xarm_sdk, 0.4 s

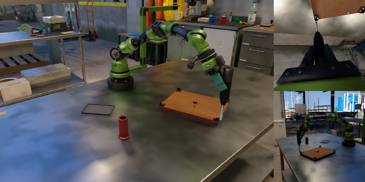R 664 51 193, 53 20 -82, -35 94 0, 37. Camera 1079 -730 534, -71 57 -40, 63 78 -2
arm.set_servo_cartesian([664.2, 50.8, 193.3, 179.7, 34.7, -159.4])
arm.set_gripper_position(337)

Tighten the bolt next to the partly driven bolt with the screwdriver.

arm.set_servo_cartesian([661.3, 49.0, 190.1, 179.7, 34.9, -159.4])
arm.set_gripper_position(253)
